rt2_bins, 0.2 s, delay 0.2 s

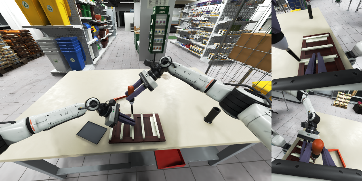R 544 10 193, -13 75 -65, 98 18 0, 35. L 472 -10 38, -2 -75 -66, -100 2 0, 8. Base. Head -4 38. Camera 155 -6 533, 79 -5 -61, -7 -100 0

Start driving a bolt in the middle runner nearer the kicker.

0 128 128 128 128 128 128 204 128 128 128 128 128 128 237 128 128 128 128 128
